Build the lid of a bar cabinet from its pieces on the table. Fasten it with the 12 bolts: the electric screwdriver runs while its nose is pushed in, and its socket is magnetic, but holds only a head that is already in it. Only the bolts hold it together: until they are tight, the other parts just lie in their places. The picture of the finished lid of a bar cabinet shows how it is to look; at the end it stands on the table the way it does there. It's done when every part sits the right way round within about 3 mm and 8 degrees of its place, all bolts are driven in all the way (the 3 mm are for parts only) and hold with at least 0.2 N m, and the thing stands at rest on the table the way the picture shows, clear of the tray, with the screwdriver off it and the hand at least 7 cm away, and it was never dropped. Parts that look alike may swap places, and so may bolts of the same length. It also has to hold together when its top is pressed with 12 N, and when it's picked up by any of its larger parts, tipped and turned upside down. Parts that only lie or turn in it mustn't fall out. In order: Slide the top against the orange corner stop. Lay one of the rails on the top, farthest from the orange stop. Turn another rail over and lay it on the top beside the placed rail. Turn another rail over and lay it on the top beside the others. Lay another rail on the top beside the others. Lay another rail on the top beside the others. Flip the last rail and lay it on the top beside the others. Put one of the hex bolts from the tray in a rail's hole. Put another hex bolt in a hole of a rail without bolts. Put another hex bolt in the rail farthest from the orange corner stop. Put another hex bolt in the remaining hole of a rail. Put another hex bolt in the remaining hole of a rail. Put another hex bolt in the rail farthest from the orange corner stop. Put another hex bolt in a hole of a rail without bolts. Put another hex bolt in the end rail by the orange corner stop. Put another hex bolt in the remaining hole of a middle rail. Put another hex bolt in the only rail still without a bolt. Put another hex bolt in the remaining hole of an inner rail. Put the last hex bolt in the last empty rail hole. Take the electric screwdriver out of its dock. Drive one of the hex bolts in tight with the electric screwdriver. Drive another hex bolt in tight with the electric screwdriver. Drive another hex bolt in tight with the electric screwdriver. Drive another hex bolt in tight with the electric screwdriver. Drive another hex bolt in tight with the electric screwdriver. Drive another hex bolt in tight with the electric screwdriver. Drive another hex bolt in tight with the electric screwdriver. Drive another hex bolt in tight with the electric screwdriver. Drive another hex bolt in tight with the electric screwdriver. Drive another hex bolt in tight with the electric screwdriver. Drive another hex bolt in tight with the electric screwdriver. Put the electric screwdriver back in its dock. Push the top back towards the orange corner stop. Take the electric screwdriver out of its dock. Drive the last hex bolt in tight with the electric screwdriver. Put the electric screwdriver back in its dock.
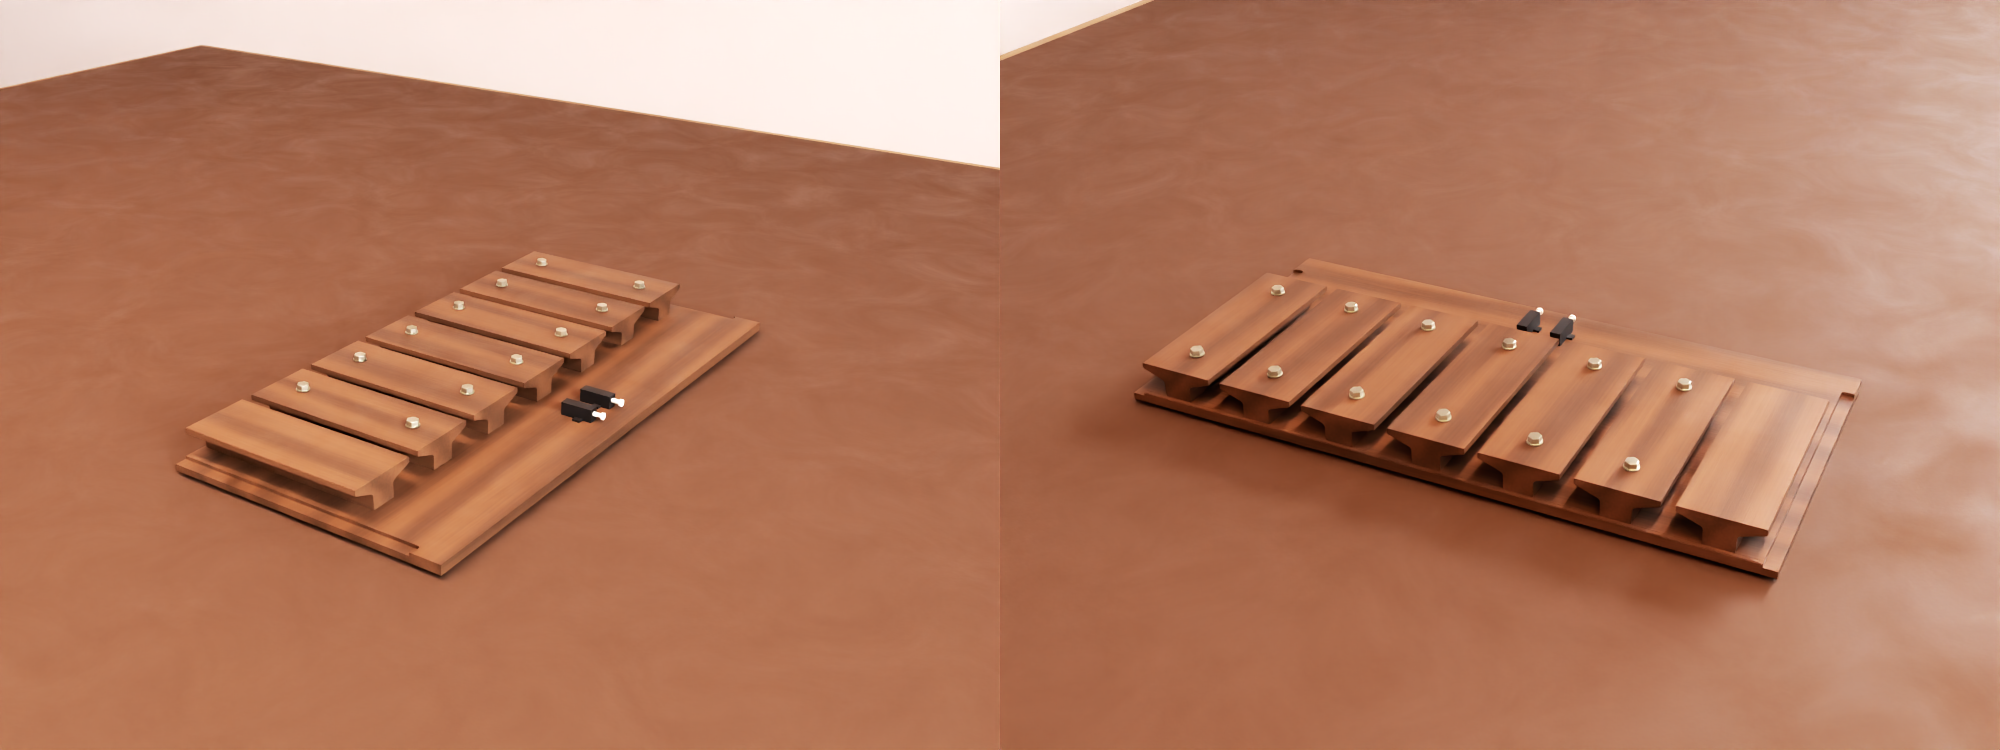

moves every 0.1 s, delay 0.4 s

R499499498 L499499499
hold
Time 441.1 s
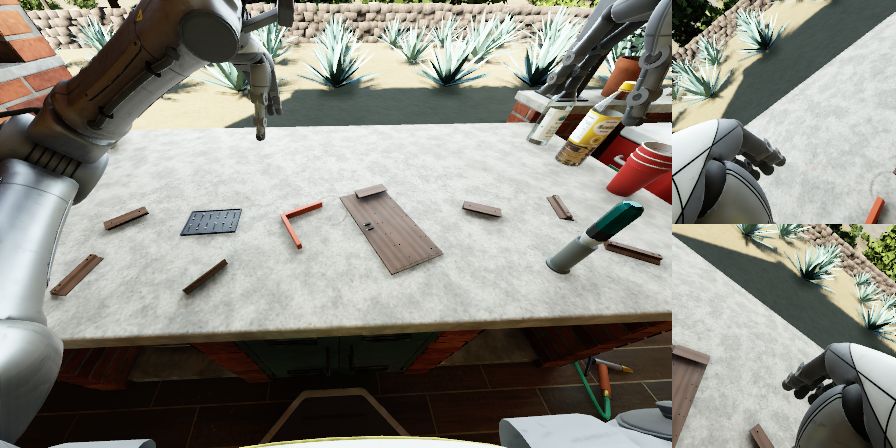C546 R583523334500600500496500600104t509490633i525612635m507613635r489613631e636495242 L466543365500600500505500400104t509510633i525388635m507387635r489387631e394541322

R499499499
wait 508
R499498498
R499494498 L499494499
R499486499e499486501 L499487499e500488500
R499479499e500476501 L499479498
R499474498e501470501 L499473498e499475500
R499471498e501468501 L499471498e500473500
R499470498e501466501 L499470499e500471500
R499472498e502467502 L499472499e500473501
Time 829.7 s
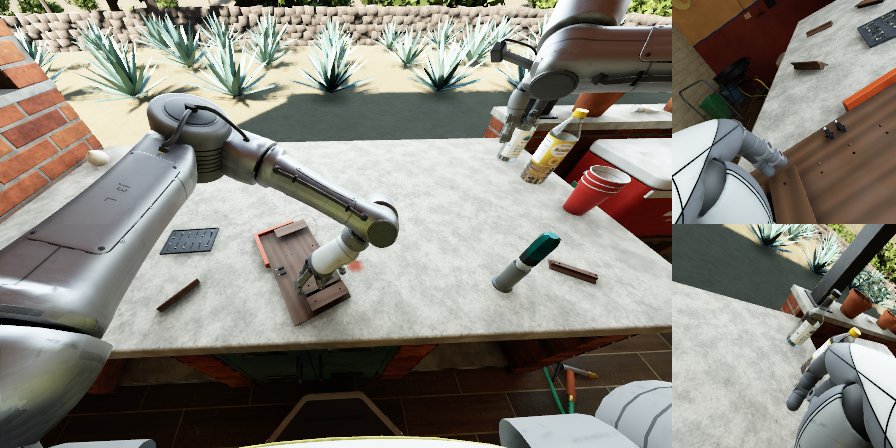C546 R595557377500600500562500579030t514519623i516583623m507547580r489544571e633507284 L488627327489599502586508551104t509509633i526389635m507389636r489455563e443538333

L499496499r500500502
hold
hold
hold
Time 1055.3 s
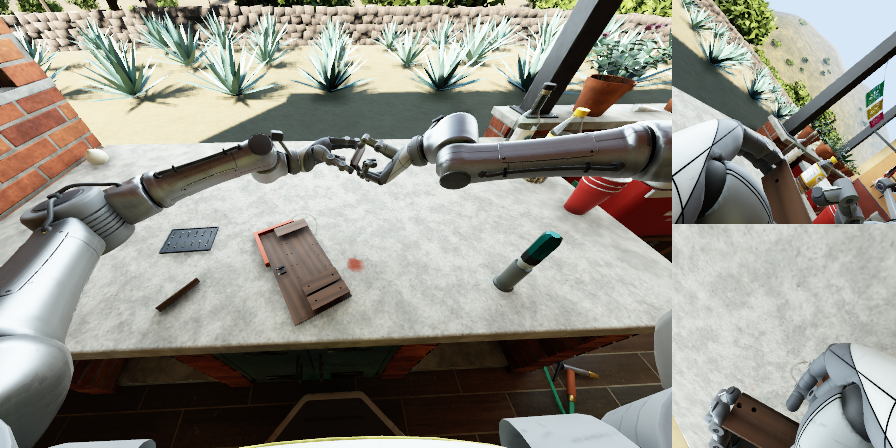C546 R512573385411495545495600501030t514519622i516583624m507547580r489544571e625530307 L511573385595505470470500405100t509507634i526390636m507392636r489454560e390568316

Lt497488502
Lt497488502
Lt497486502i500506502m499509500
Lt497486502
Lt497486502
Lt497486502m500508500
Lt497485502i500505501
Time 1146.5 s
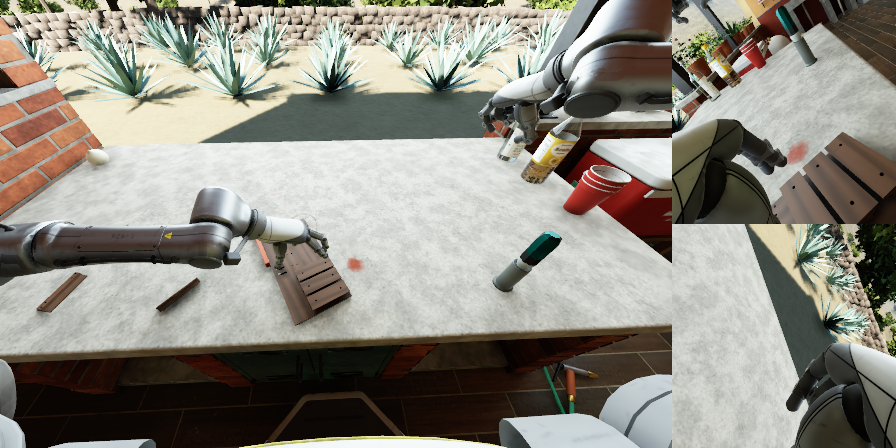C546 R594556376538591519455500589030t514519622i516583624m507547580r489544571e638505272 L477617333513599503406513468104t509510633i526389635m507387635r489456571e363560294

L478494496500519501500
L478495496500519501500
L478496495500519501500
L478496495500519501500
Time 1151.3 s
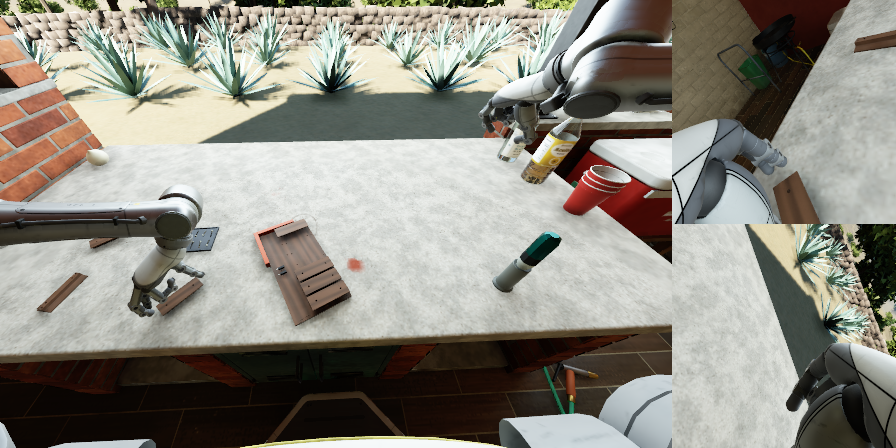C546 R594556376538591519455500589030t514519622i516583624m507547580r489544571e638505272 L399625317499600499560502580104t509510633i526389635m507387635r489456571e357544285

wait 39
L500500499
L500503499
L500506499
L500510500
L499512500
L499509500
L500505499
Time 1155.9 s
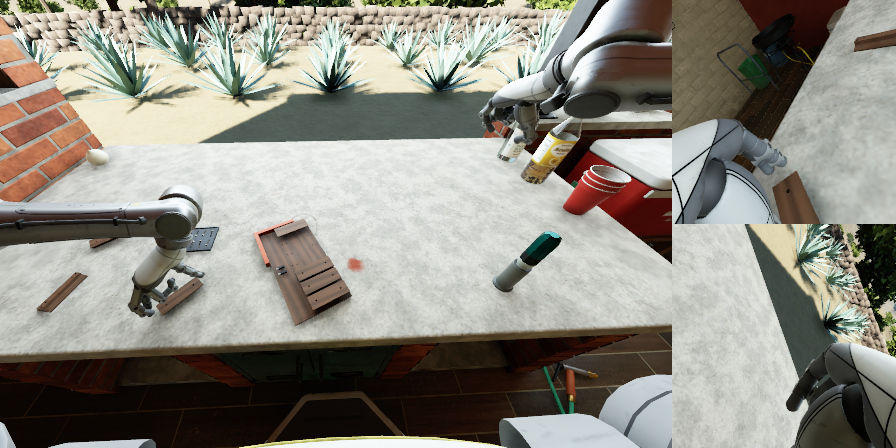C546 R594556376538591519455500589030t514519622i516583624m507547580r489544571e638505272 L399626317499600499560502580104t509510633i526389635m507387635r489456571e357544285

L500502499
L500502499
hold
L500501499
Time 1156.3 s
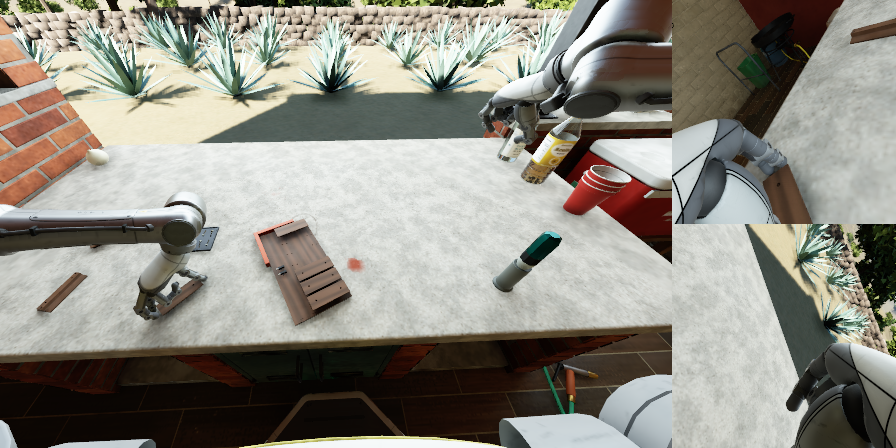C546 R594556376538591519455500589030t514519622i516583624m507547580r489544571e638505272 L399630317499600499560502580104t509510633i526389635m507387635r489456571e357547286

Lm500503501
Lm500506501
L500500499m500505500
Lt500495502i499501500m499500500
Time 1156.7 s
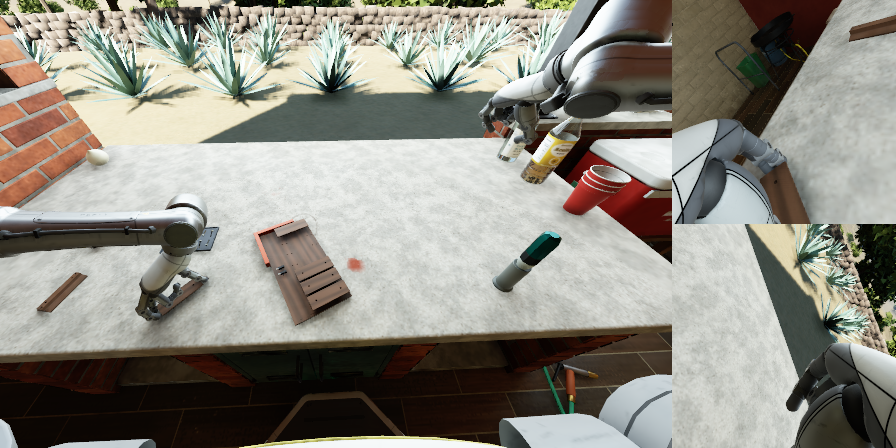C546 R594556376538591520455500589030t514519622i516583624m507547580r489544571e638505272 L399632318499600499560502580104t509511632i526389635m507387635r489456571e357548286

Lt500490503i499503501m500501500r500500498
L500498499t500490503i500503501r500500497
L500496499t500490502i500504501m500503500r500500497
L500492499t499490502i500506501m500505500r500500497
L500489499t499489502i499508502m500507500r500500497
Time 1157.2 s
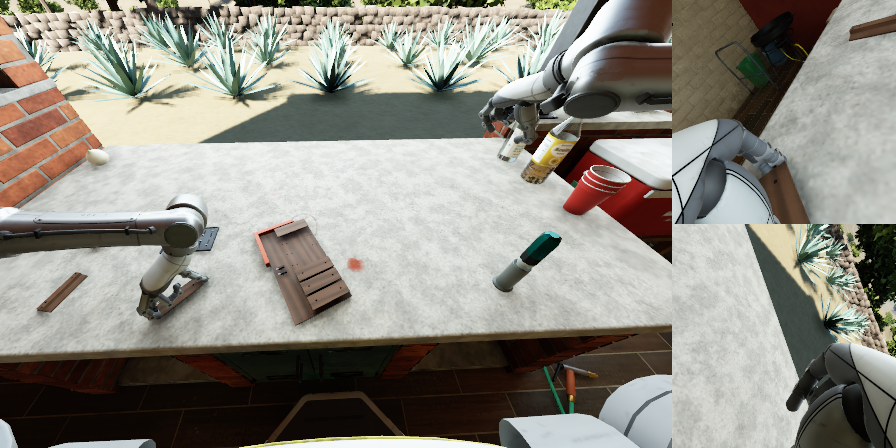C546 R594556376538591519455500589030t514519622i516583624m507547580r489544571e638505272 L399632317499600499560502580104t509511633i526389635m507391635r489456571e357548286

L500487499t499487502i500508502m499508500r500500497
L500488499t499485502i500509502r500499497
L500493500t499485503m500508501r500499497
L500497500t499485503r500499497
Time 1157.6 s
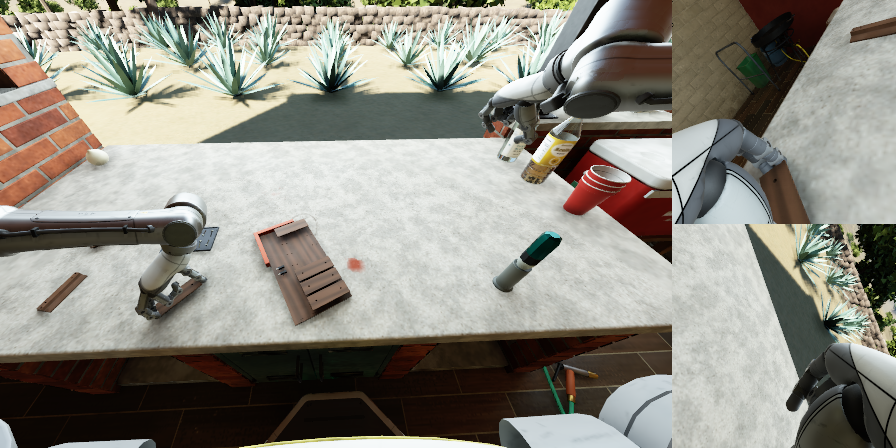C546 R594556376538591519455500589030t514519622i516583624m507547580r489544571e638505272 L399631317499600499560502580102t509507634i526389635m507391635r489456568e357547286

Lt499484503i499507502
Lt499484502r500499498
Lt499484502
Lt499485502m499508500r500499499
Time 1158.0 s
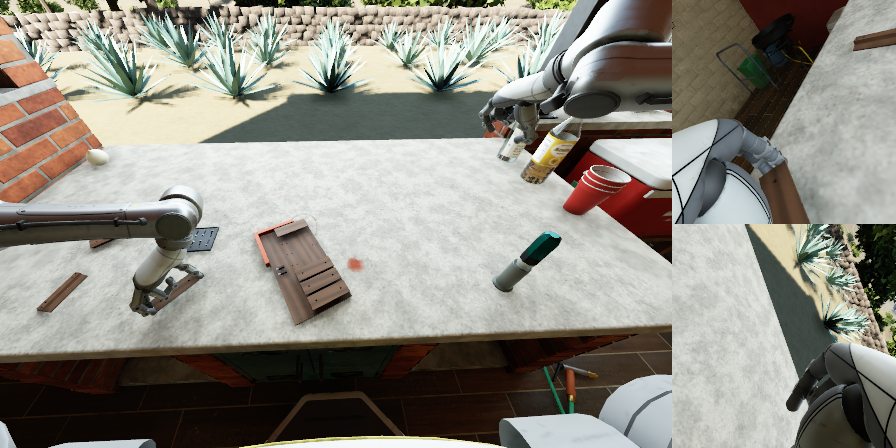C546 R594556376538591520455500589030t514519622i516583624m507547580r489544571e638505272 L399626317499600499560502580100t509508634i526391636m507392635r489455563e357544285

Lt499485502
Lt499486503
Lt499485503i500508502
Lt499485503
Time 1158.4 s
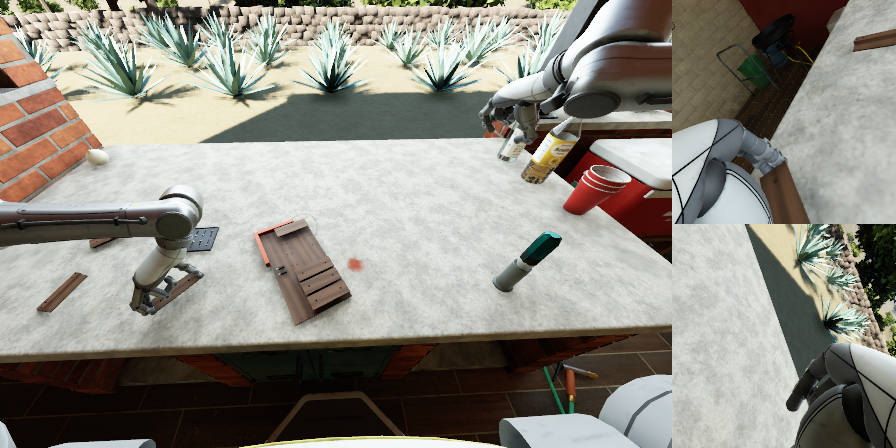C546 R594556376538591519455500589030t514519622i516583624m507547580r489544571e638505272 L399626317499600499560502580100t509507634i526390636m507392636r489454561e357544285

Lt498484502
Lt498485502
Lt498485502
Lt498485503
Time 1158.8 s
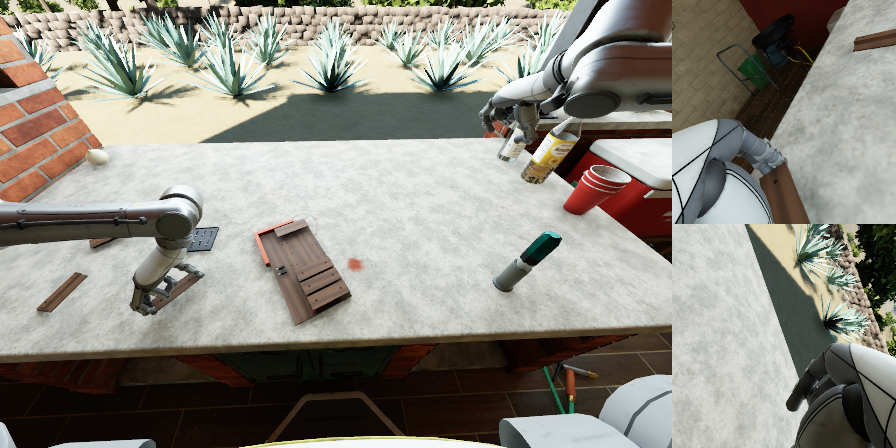C546 R594556376538591519455500589030t514519622i516583624m507547580r489544571e638505272 L399626317499600499560502580100t509508634i526391636m507393635r489454560e357544285

Lt498485503
Lt498485502
Lt498485502
Lt498485502
Lt498485502
Lt498485503
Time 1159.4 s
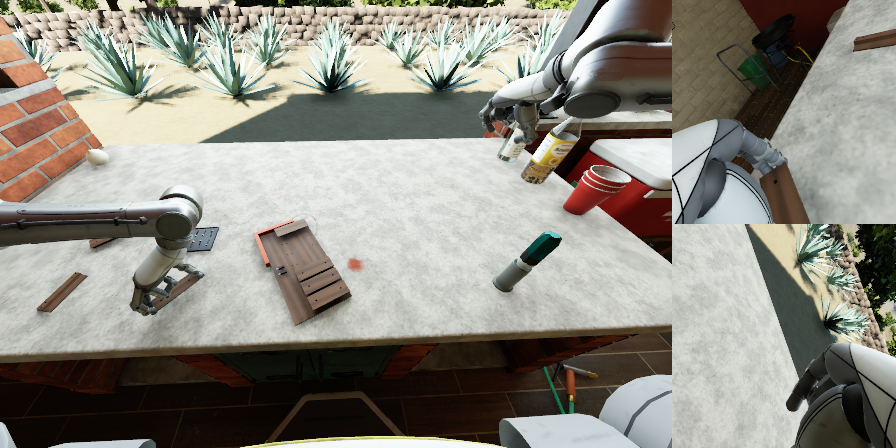C546 R594556376538591519455500589030t514519622i516583624m507547580r489544571e638505272 L399626317499600499560502580100t509508634i526391636m507393635r489454560e357544285

Lt497485503m500507501
Lt497485502
Lt497485502
Lt497485502
Lt497485502
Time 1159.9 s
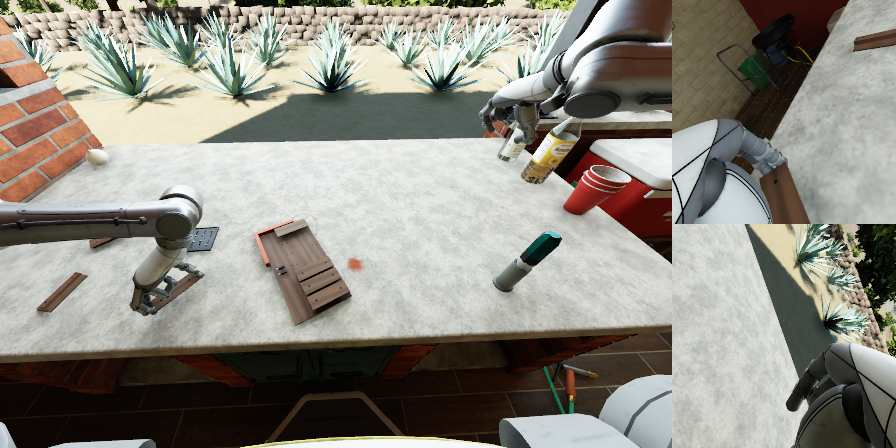C546 R594556376538591519455500589030t514519622i516583624m507547580r489544571e638505272 L399626317499600499560502580100t509508634i526391636m507393635r489454560e357544285

Lt497486502
Lt497486502
Lt497486502
Lt497486502
Lt497486502
Lt497486502
Lt497486502
Lt497486502
Lt497486502
Lt496486502
Lt496486502
Lt496486502
Lt496486502
Lt496486502
Lt496486502
Lt496486502
Lt496486502
Lt496486502
Lt496486502
Lt496486502
Lt496486502
Lt496486502
Lt496486502
Lt496486502
Lt496486502
Lt495486502
Lt495486502
Lt495486502
Lt495486502m500507500
Lt495486502
Lt495486502
Lt495486502
Lt495486502
Lt495486502
Lt495486502
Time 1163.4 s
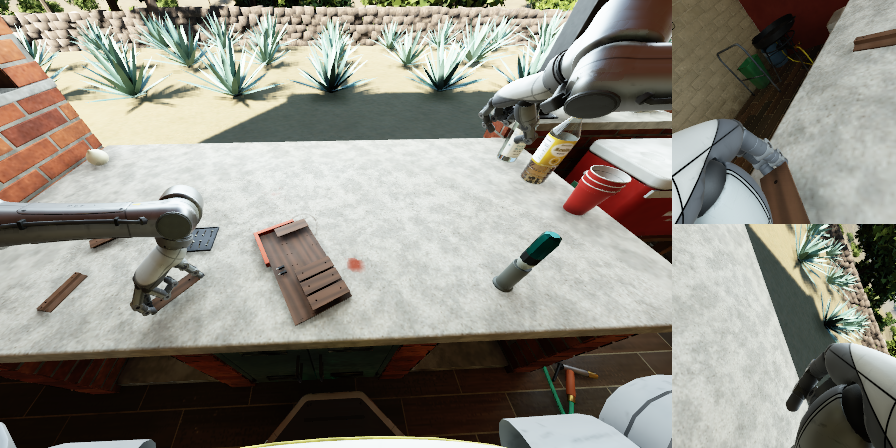C546 R594556376538591519455500589030t514519622i516583624m507547580r489544571e638505272 L399626317499600499560502580100t509508633i526391636m507393636r489454560e357544285

Lt495486502
Lt495486502
Lt495486502
Lt495486502
Lt495486502
Lt495486502
Lt495486502
Lt495486502
Lt495486502
Lt495486502
Lt495486502
Lt495486502
Lt495486502
Lt495486502
Lt495486502
Lt495486502
Lt495486502
Lt495486502
Lt495486502
Lt496486502
Lt496486502
Lt496486502
Lt496486502
Lt496486502i500506501
Lt496486502
Lt496486502
Lt496486502
Lt496486502
Lt496486502
Lt496486502
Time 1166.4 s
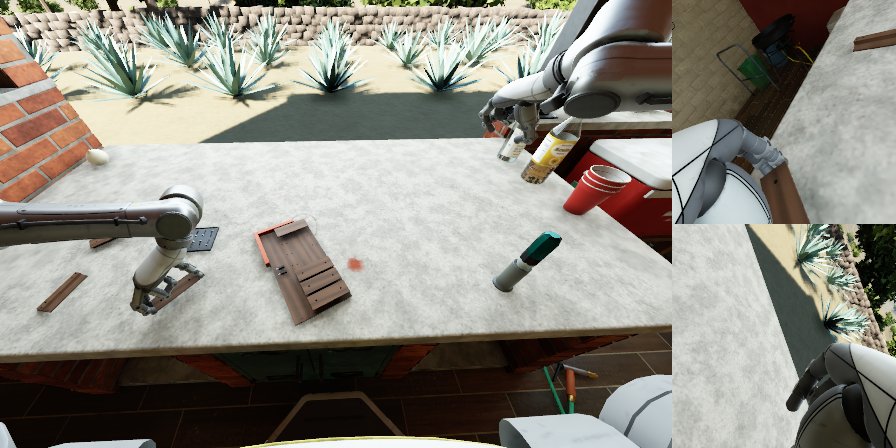C546 R594556376538591519455500589030t514519622i516583624m507547580r489544571e638505272 L399626317499600499560502580100t509508633i526392636m507393636r489454560e357544285

Lt496486502
Lt496486502
Lt496486502
Lt496486502
Lt496486502
Lt496486502
Lt496486502
Lt496486502
Lt496486502
Lt496486502
Lt496486502
Lt496486502
Lt496486502
Lt496486502
Lt496486502
Lt496486502
Lt496486502
Lt496486502
Lt496486502
Lt496486502
Lt496486502
Lt496486502
Lt496486502
Lt496486502
Lt496486502
Lt497486502
Lt497486502
Lt497486502
Lt497486502
Lt497486502
Lt497486502
Lt497486502
Lt497486502
Lt497486502
Lt497486502
Lt497486502
Lt497486502
Lt497486502
Lt497486502
Lt497486502
Lt497486502
Lt497486502
Lt497486502
Lt497486502
Lt497486502
Lt497486502
Lt497486502
Lt497486502
Lt497486502
Lt497486502
Lt497486502
Lt497486502
Lt497486502
Lt497486502
Lt497486502
Lt497486502
Lt497486502
Lt497486502
Lt497486503
Lt497486503i500506502
Lt497486502
Lt497486502
Lt497486502
Lt497486502
Lt498486502
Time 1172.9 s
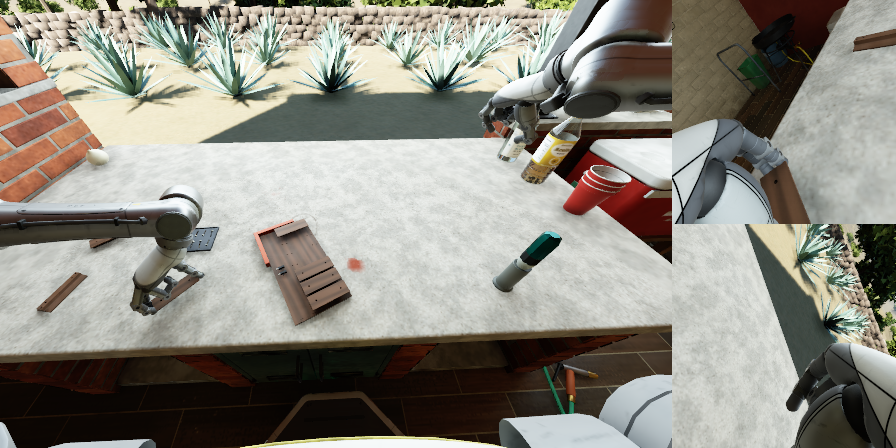C546 R594556376538591519455500589030t514519622i516583624m507547580r489544571e638505272 L399626317499600499560502580101t509508634i527391636m507393636r489454560e357544285

Lt498486502
Lt498486502
Lt498486502
Lt498486502
Lt498486502
Lt498486503
Lt498486503
Lt498486502
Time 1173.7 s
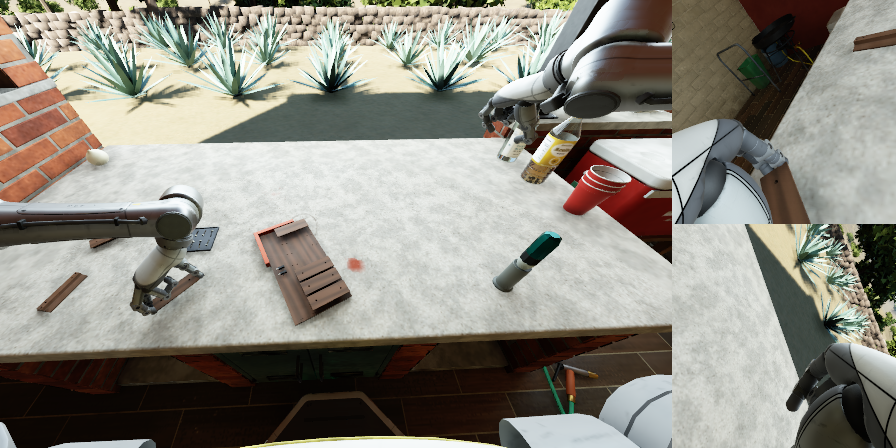C546 R594556376538591519455500589030t514519622i516583624m507547580r489544571e638505272 L399626317499600499560502580100t509508633i527391636m507393636r489454560e357544285

Lt498486502
Lt498486502
Lt498486502
Lt498486502
Lt498486502
Lt498486502i499507501
Lt498486503
Lt498486503
Lt498486503
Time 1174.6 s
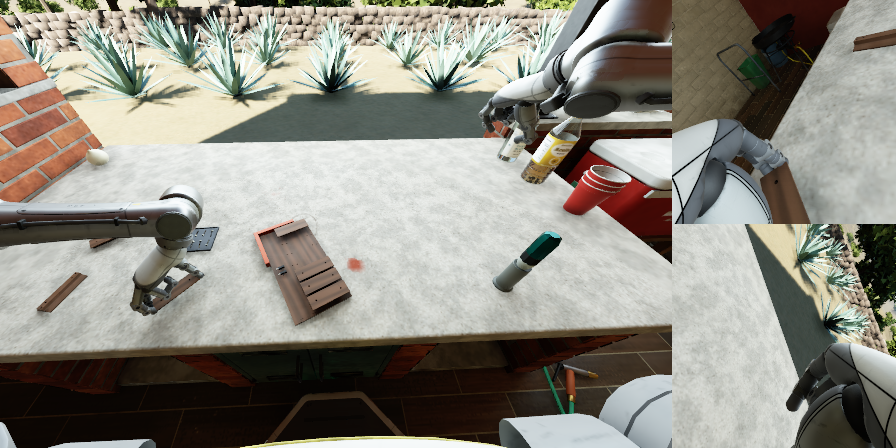C546 R594556376538591519455500589030t514519622i516583624m507547580r489544571e638505272 L399626317499600499560502580100t509508633i527391636m507393636r489454560e357544285

Lt498486502i500505501
Lt498486502
Lt498486502
Lt498486503
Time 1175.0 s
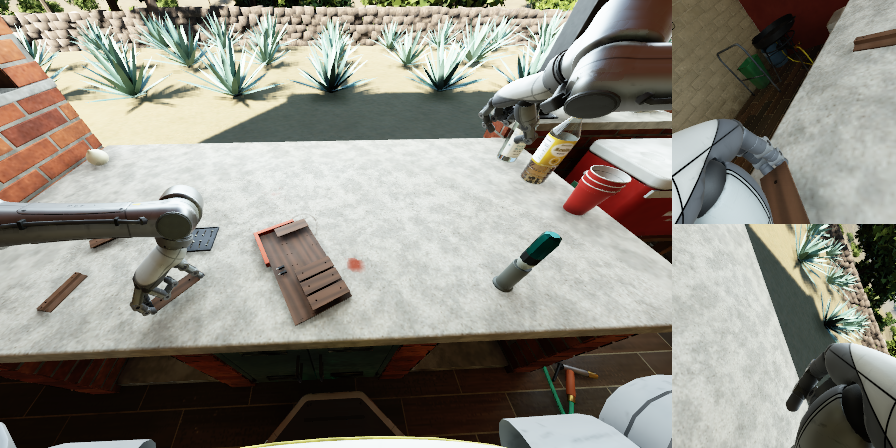C546 R594556376538591519455500589030t514519622i516583624m507547580r489544571e638505272 L399626317499600499560502580100t509508634i526392636m507393636r489454560e357544285

Lt498486503
Lt498486503
Lt498486503
Lt498486503
Lt498486503
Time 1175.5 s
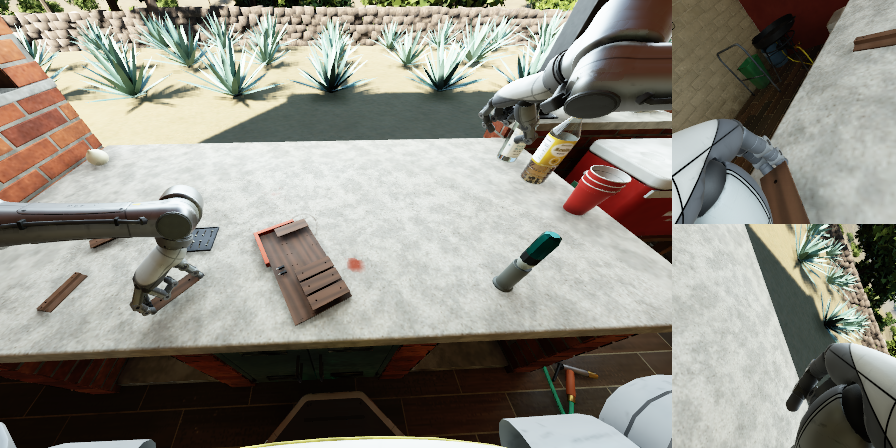C546 R594556376538591519455500589030t514519622i516583624m507547580r489544571e638505272 L399626317499600499560502580100t509508634i526392636m507393636r489454560e357544285

Lt498486503
Lt498486503
Lt499486503
Lt499486503
Lt499486503
Lt499486503
Lt499486503
Lt499486503
Lt499486503
Lt499486503
Lt499486503
Lt499486503
Lt499486503
Lt499486503
Lt499486503
Lt499486503
Lt499486503
Lt499486503i499506502
Lt499486503
Lt499487503
Lt499487503
Lt499486503
Lt499486503
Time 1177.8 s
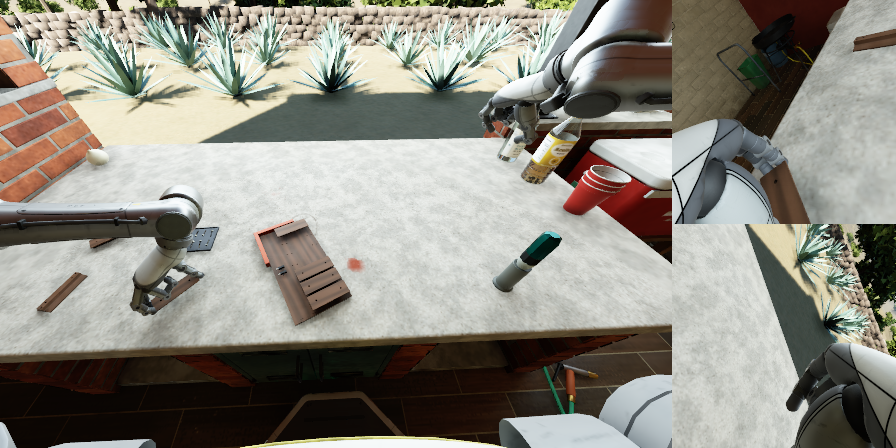C546 R594556376538591519455500589030t514519622i516583624m507547580r489544571e638505272 L399626317499600499560502580100t509508634i526392636m507393636r489454560e357544285

Lt499486503
Lt499486503
Lt499486502
Lt499486502
Lt499486502
Lt499487502
Lt499487503
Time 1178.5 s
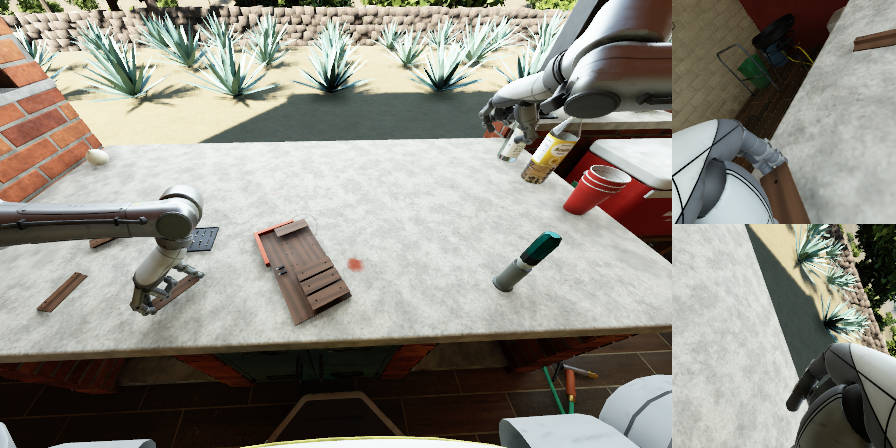C546 R594556376538591519455500589030t514519622i516583624m507547580r489544571e638505272 L399626317499600499560502580100t509508634i526391636m507393636r489454560e357544285

Lt499487503
Lt499486502i500507501
Lt499486502
Lt499486502
Lt499486503
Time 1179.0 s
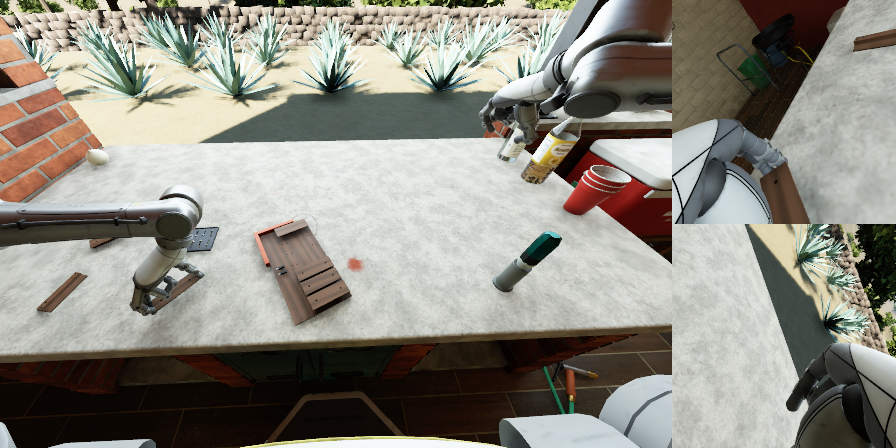C546 R594556376538591519455500589030t514519622i516583624m507547580r489544571e638505272 L399626317499600499560502580100t509508634i526391636m507393636r489454560e357544285

Lt499486503
Lt499486503
Lt499486503
Lt499486503
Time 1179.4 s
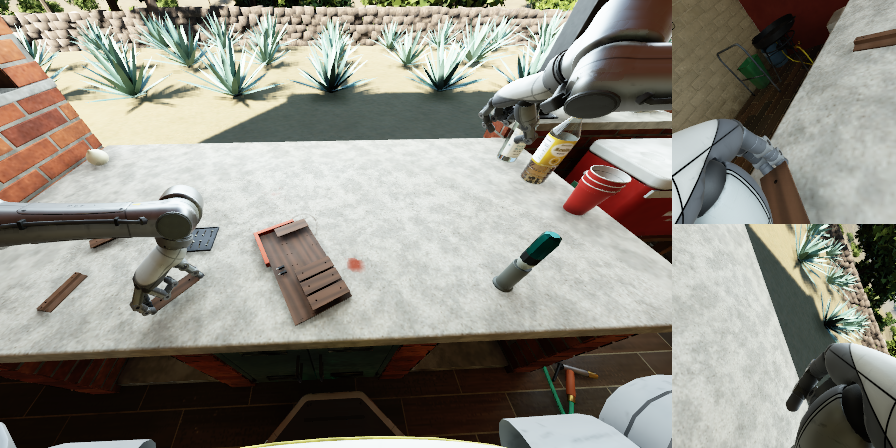C546 R594556376538591519455500589030t514519622i516583624m507547580r489544571e638505272 L399626317499600499560502580099t509508633i526392636m507393636r489454560e357544285

Lt499486503
Lt499486503
Lt499486503
Lt499486503
Lt499486503
Lt499486503
Lt499486503
Lt499486503
Lt499486503
Lt499486503
Lt499486503
Lt499486503
Lt499486503
Lt499486503
Lt499486503
Lt499486503
Lt499486503
Lt499486503
Lt499486503
Lt499486503
Lt499486503
Lt499486503
Lt499486503
Lt499486503
Lt499486503
Lt499486503
Lt499486503
Lt499486503
Lt499486503
Lt499486503
Lt499486503
Lt499486503
Lt499486503
Lt499486503
Lt499486503
Lt499486503
Lt499486503
Lt499486503
Lt499486503
Lt499486503
Lt499486503
Lt499486503
Lt499486503
Lt499486503
Lt499486503
Lt499486503
Lt499486503
Lt499486503
Lt499486503
Lt499486503
Lt499486503
Lt499486503
Lt499486503
Lt499486503
Lt499486503
Lt499486503
Lt500486503m499507501
Lt500486503
Lt499486503m499508501
Lt499487502
Lt499486502
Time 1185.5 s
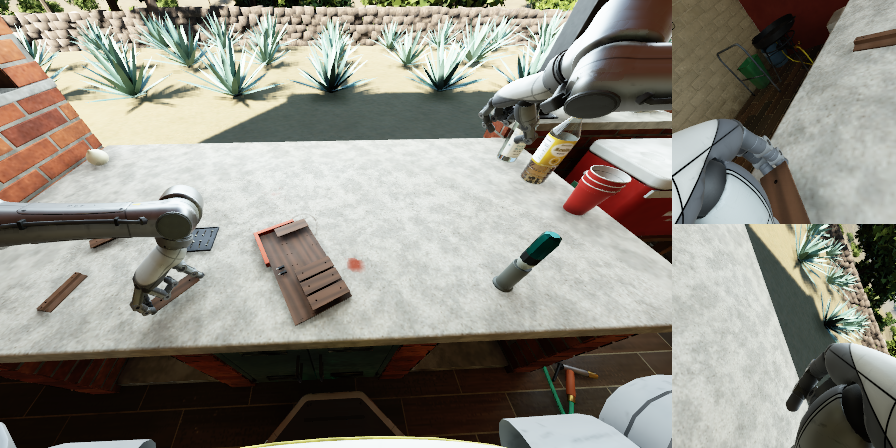C546 R594556376538591519455500589030t514519622i516583624m507547580r489544571e638505272 L399626317499600499560502580100t509508634i526392636m507393636r489454560e357544285

Lt499486502
Lt499486502
Lt499486502
Lt499486502
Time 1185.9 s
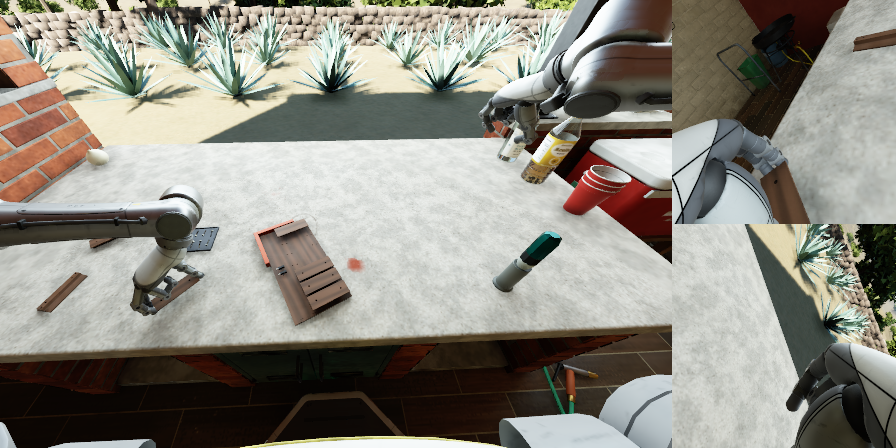C546 R594556376538591519455500589030t514519622i516583624m507547580r489544571e638505272 L399626317499600499560502580100t509508634i526392636m507393636r489454560e357544285

Lt499486502
Lt499487503
Lt499487503
Lt499486502
Lt499486502
Lt499486502
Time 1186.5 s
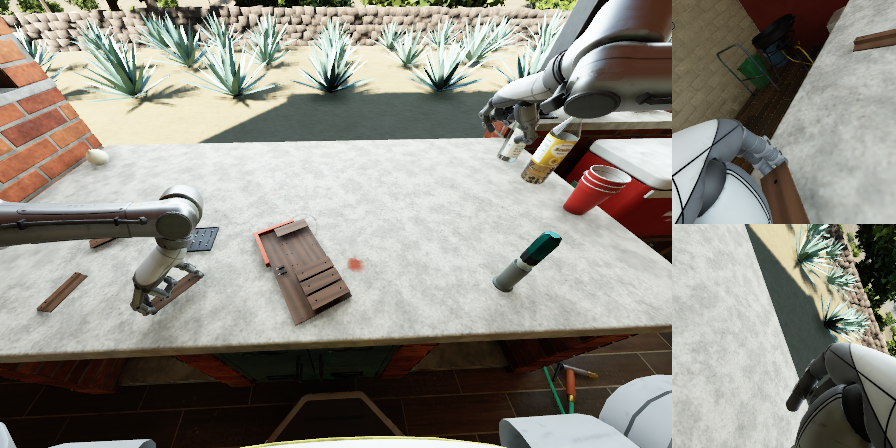C546 R594556376538591519455500589030t514519622i516583624m507547580r489544571e638505272 L399626317499600499560502580099t509507633i526392636m507393636r489454560e357544285

Lt499486502
Lt499486502
Lt499486503
Lt499486503
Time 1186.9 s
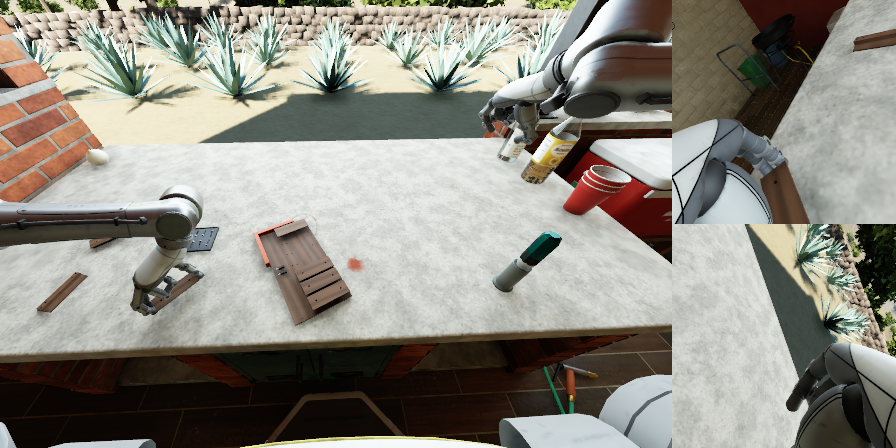C546 R594556376538591519455500589030t514519622i516583624m507547580r489544571e638505272 L399626317499600499560502580099t509508633i526392636m507393636r489454560e357544285

Lt499486502
Lt499486502
Lt499486502
Lt499486502
Lt499486502
Lt499486503
Lt499486503
Lt499486502m500507500
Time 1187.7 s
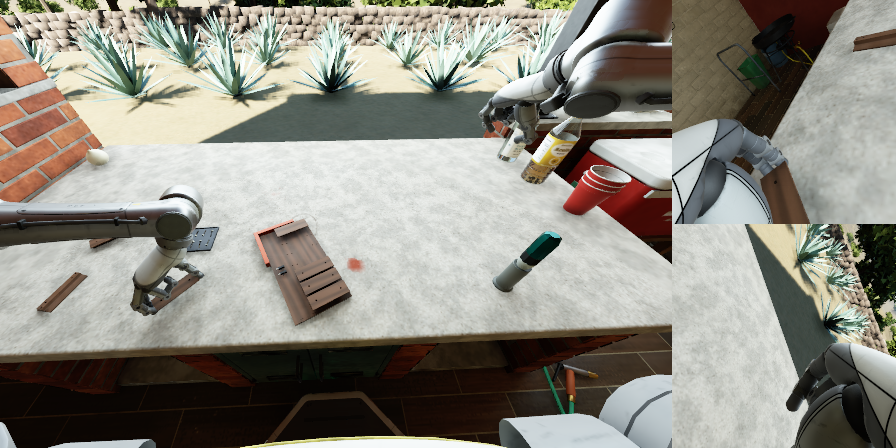C546 R594556376538591519455500589030t514519622i516583624m507547580r489544571e638505272 L399626317499600499560502580099t509508633i526392636m507393636r489454560e357544285

Lt499486502
Lt499486502
Lt499486502
Lt499486503i499507502
Lt499486503
Lt499486502
Lt499486502
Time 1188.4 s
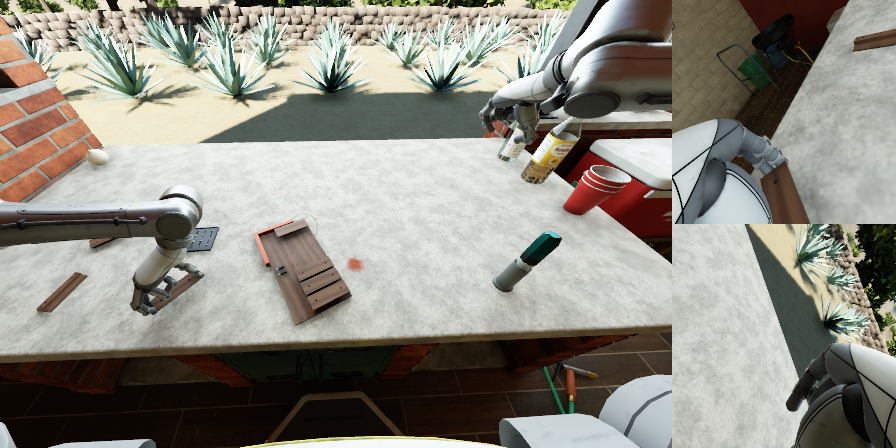C546 R594556376538591519455500589030t514519622i516583624m507547580r489544571e638505272 L399626317499600499560502580099t509507633i526392636m507393636r489454560e357544285

Lt499486502
Lt499486502
Lt499486502
Lt499486502
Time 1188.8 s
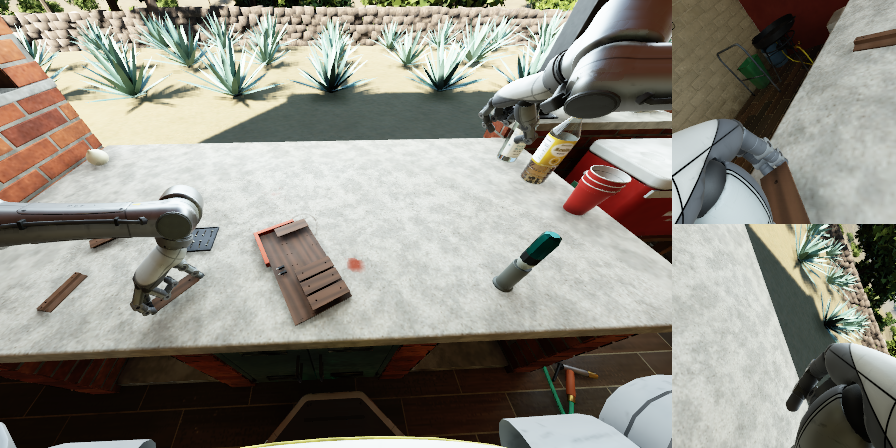C546 R594556376538591519455500589030t514519622i516583624m507547580r489544571e638505272 L399626317499600499560502580099t509508634i526392636m507393636r489454560e357544285

Lt499486502
Lt499486502
Lt499486502
Lt498486502
Lt498486502
Lt498486502
Lt498486502
Lt498486502
Lt498486502
Lt498486502
Lt498486502
Lt498486502
Lt498486502
Lt498486502
Lt498486502
Lt498486502
Lt498486502
Lt498486502
Lt498486502
Lt498486502
Lt498486502
Lt498486502
Lt498486502
Lt498486502
Lt498486502
Lt498486502
L500497499t498486502
L500492499t498486502
L503485501501499499500t498486502
L510478505501497498500t498486502
L520473509502494498500t498486502e510480513
